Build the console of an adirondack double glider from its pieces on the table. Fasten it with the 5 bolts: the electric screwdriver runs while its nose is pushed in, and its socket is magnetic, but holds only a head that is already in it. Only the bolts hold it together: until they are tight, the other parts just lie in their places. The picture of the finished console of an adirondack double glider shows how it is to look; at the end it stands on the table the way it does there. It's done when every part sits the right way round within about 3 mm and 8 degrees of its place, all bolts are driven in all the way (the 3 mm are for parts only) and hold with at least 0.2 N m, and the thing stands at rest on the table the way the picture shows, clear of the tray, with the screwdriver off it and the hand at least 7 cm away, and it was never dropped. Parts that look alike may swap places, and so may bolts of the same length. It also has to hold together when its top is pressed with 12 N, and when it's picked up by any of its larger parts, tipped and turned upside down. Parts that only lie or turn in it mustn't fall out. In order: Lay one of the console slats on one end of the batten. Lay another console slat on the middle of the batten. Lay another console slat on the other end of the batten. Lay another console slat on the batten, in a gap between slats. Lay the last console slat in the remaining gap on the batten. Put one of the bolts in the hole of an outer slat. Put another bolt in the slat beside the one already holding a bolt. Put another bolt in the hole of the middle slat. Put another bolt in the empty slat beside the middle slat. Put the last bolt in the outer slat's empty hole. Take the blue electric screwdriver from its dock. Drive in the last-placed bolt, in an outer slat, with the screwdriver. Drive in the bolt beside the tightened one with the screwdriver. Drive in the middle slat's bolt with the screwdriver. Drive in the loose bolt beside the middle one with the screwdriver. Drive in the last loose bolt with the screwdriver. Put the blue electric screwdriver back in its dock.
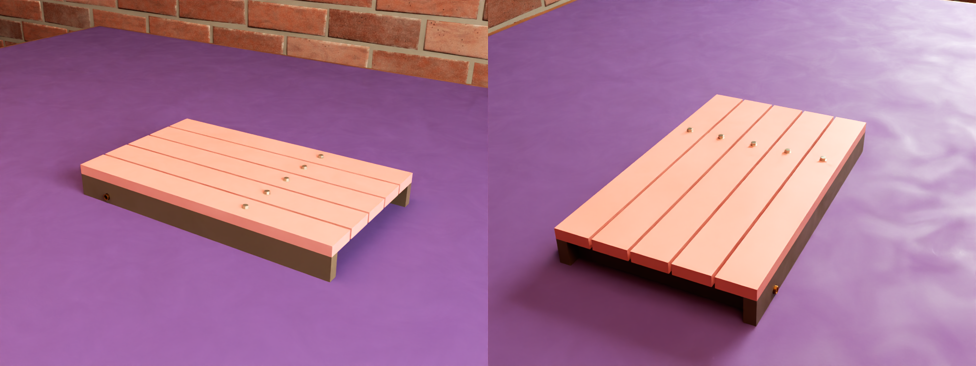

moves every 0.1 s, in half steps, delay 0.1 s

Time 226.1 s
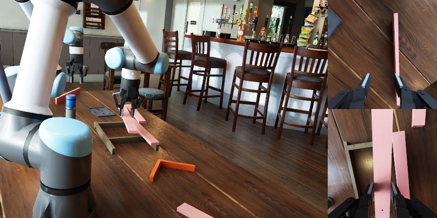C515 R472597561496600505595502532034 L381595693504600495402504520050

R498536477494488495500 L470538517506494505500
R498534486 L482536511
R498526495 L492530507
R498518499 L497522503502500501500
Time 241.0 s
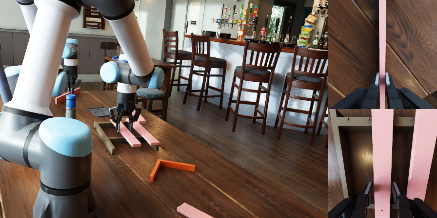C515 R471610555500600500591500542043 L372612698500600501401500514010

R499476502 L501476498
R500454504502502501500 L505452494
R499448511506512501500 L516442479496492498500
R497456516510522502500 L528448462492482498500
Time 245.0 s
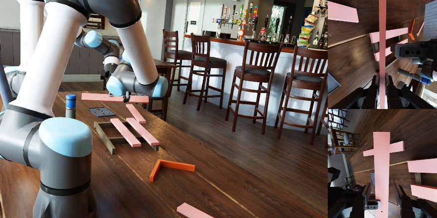C515 R465585598486571568514570430050 L448587603514571431515429431010

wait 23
R500504504
R498512514
R495518520503500499500
R496518518
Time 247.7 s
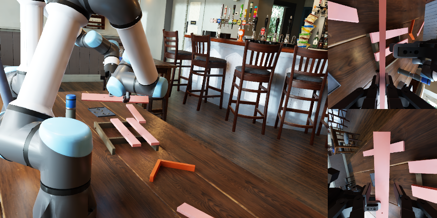C515 R465586599486571569514570430050 L448587603514571431515430431010

R497512512
hold
hold
hold
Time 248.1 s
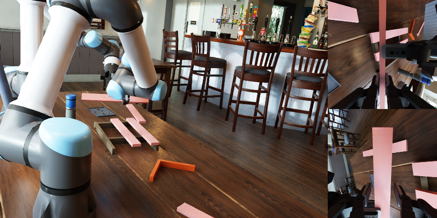C515 R464589602486571569515571431050 L448587603514571431515430431010

R500500500500500500470
hold
hold
hold
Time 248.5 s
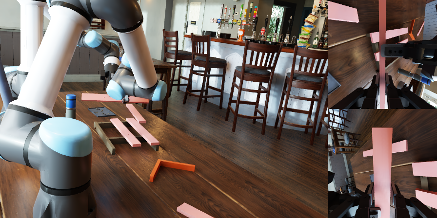C515 R464589602486571569515571431034 L448587603514571431515430431010

hold
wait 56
R501502498 L500500500498500499526
R500510485499498497500
R500520467498496495500 L500500500500500500500
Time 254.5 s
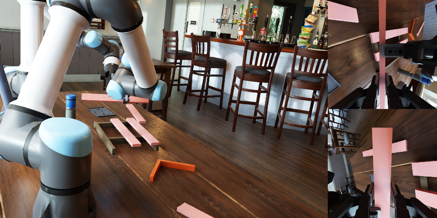C515 R464589601486571569515570431034 L448587603514571431515429431025

R495518463495488487500
R493512468491480481500 L499498502
R491506472489476477500 L498486514
R493504472489474477500 L496472527
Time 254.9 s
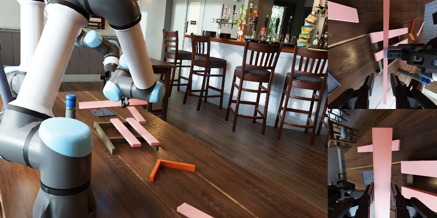C515 R463592594487575565531565430034 L448587604514571431515429431037

R492504474489474477500 L499462535503504497500
R492502474489474477500 L505460537507508494500
R490502473489474477500 L513464535514516489500
R491500472490474480500 L521472530518522484514
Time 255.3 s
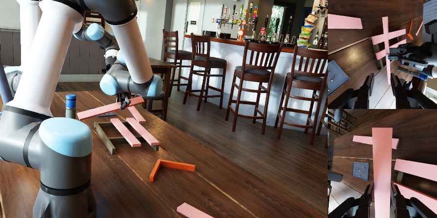C515 R461593588489582556555552435034 L449579611514573433509432427037

R491502472489472482500 L527480522521526483500
R492502474489472482500 L534484518523526484500
R492502474489472482500 L535488514522528486500
R491502472487472481500 L538492513522528486500
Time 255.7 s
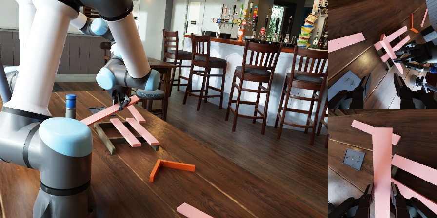C515 R459594582490588547574538445034 L455574616511581443486445418051

R491500472486470483500 L539500511522528486500
R490502473487470485500 L537506511522528486500
R492502474487470485500 L536514512521528488500
R493502472487470485500 L534522512521530488500
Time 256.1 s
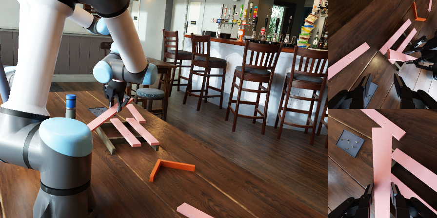C515 R457595576492593537589523461034 L463575619508589455463460416051

R491502472487470485500 L533528511520532490500
R488504473488468488500 L528530511520530490500
R489504475487468490500 L526534510521530492500
R492504474485468489500 L526536510521532492500
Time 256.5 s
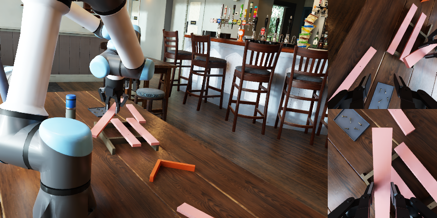C515 R455595570494596526598511483034 L470581621506594467441476422051

R492506474485468489500 L526538510520532494500
R492506474487468490500 L523540508520532494500
R492508474486470491500 L521542507520532496500
R492508474485468493500 L520540505520532496500
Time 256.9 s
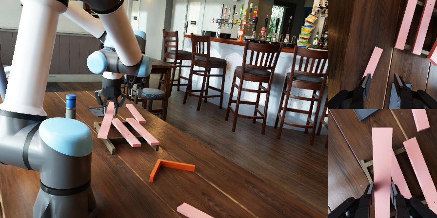C515 R454597564497599516600502507034 L475589623503598480423490437051

R492508474485466493500 L519542507521532498500
R492510474485468493500 L517542506520532500500
R492516474485470495500 L515546505518532499500
R491522476486472496500 L514546504515530500500
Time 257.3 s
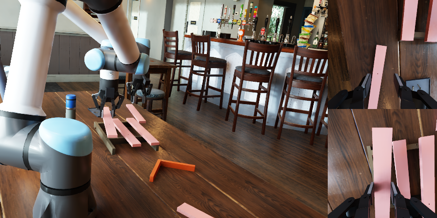C515 R452599559499600505595500531034 L480598625500600493410498457051

R493528481492480498500 L512546503511520501500
R495532487 L508542502506508501500
R499528493498498499500 L502532501
R499520497 L500522500
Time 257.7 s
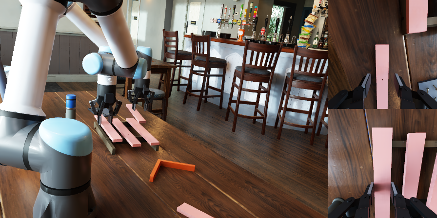C515 R451605555499600499591501542034 L482608625499600500405499468051

L500510500501500498500
R500502500
hold
hold
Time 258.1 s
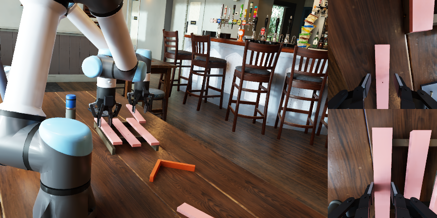C515 R451607555500600499591500542034 L482610625500600500405500468051

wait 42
R500500500
R498504499502500501500
R498506499
R500508500
R500510500
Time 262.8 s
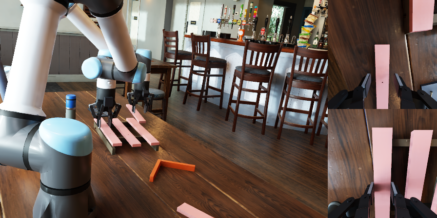C515 R450608555499600500591500542034 L482610625500600500405500468051

R500510500
R500508500
hold
hold
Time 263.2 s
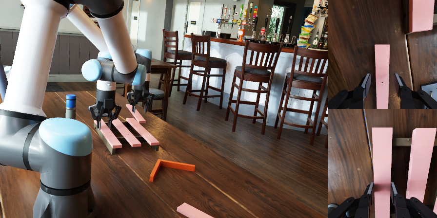C515 R450610555500600500591500542034 L482610625500600500405500468051

hold
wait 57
L500506500
L501520498
L501528498
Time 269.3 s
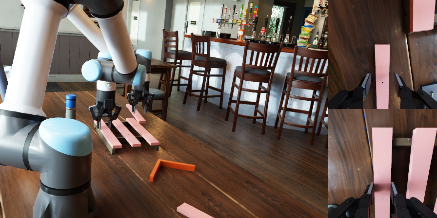C515 R450610555500600500591500542034 L482611625500600500405500468051

L501526498
L502516501
hold
hold
